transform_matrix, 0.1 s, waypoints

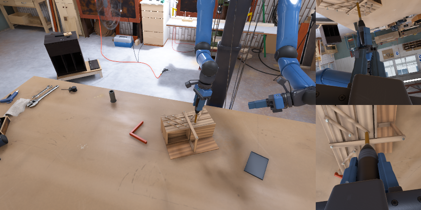R 590 -149 260, 13 -11 -98, 82 58 4, 33. L 633 91 358, -4 -88 -47, 88 -25 40, 10. Base. Camera 1379 -142 948, -72 -21 -67, -27 96 -1
right matrix: -0.561 0.817 0.133 0.590 0.810 0.575 -0.114 -0.149 -0.170 0.044 -0.985 0.260; gripper: 0.033
left matrix: 0.470 0.882 -0.038 0.633 0.399 -0.250 -0.882 0.091 -0.788 0.400 -0.469 0.358; gripper: 0.010
base: 0.000 0.000 0.000

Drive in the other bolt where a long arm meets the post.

right matrix: -0.565 0.817 0.111 0.593 0.810 0.575 -0.111 -0.151 -0.155 0.027 -0.988 0.259; gripper: 0.000
left matrix: 0.475 0.879 -0.033 0.633 0.403 -0.251 -0.880 0.091 -0.782 0.405 -0.473 0.359
